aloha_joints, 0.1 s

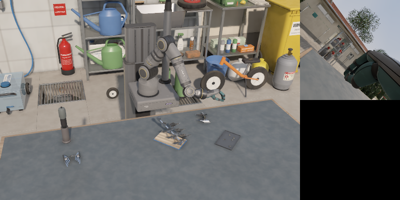R joints -34 25 -7 120 -60 -61 32, 400 366 876, 15 66 -73, 16 72 68, 0, tips 12 39 101, 16 44 104, 3 43 103. Torso joints 430. Base. Camera 1838 -484 1843, -82 23 -52, 26 96 1
[-0.597, 0.430, -0.120, 2.093, -1.042, -1.064, 0.563, 0.00, 0.012, 0.039, 0.101, 0.016, 0.044, 0.104, 0.003, 0.043, 0.103, 0.430, 0.000, 0.000, 0.000]

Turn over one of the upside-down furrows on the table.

[-0.594, 0.434, -0.120, 2.089, -1.043, -1.070, 0.566, 0.08, 0.013, 0.029, 0.105, 0.017, 0.049, 0.106, 0.003, 0.050, 0.106, 0.430, 0.000, 0.000, 0.000]
